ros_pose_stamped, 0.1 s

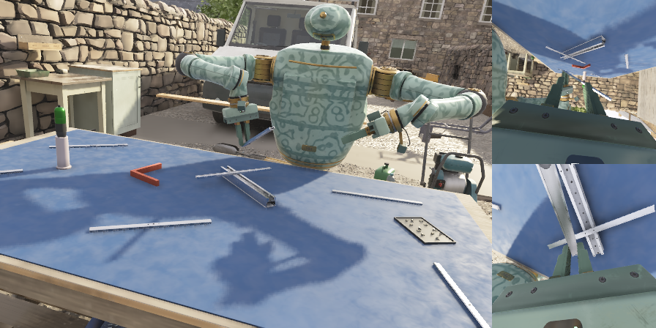R 431 -199 147, -4 22 -97, 58 -79 -20, 14. L 491 133 220, -6 -85 -52, 99 -12 9, 38. Base. Camera 1591 111 457, -92 -24 -31, -27 96 9
right_pose: {position: {x: 0.4305, y: -0.1986, z: 0.1469}, orientation: {x: -0.946, y: -0.305, z: -0.016, w: 0.111}}
right_gripper: {position: 0.0139}
left_pose: {position: {x: 0.4911, y: 0.1328, z: 0.2200}, orientation: {x: 0.668, y: 0.560, z: -0.339, w: 0.354}}
left_gripper: {position: 0.0377}
base: {forward: 0.0000, left: 0.0000, turn_left: 0.000}

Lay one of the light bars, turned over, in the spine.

right_pose: {position: {x: 0.4074, y: -0.1883, z: 0.1384}, orientation: {x: -0.980, y: -0.159, z: 0.025, w: 0.118}}
right_gripper: {position: 0.0000}
left_pose: {position: {x: 0.4874, y: 0.1617, z: 0.2166}, orientation: {x: 0.721, y: 0.604, z: -0.235, w: 0.245}}
base: {forward: -0.0001, left: 0.0000, turn_left: 0.000}
